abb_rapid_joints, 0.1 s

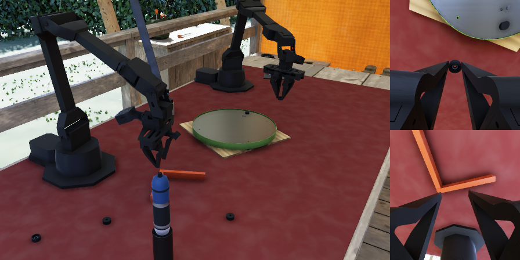R joints 12 -10 130 4 62 -6, 312 -404 82, -4 5 -100, 28 -96 -6, 42. L joints 39 22 82 0 76 -62, 420 184 110, 1 0 -100, -98 18 -1, 20. Camera 879 -1085 589, -50 75 -43, 83 55 0
T_ROB_R: MoveAbsJ [11.9,-9.9,129.6,4.0,62.3,-6.3], vmax, fine, tool0;
T_ROB_R: g_MoveTo 42.5;
T_ROB_L: MoveAbsJ [38.6,21.9,81.7,-0.3,76.2,-61.7], vmax, fine, tool0;
T_ROB_L: g_MoveTo 19.5;

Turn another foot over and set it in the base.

T_ROB_R: MoveAbsJ [5.3,-11.7,131.1,3.4,61.9,-4.6], vmax, fine, tool0;
T_ROB_R: g_MoveTo 45.4;
T_ROB_L: MoveAbsJ [42.5,26.3,74.5,-0.3,79.0,-63.8], vmax, fine, tool0;
T_ROB_L: g_MoveTo 18.1;
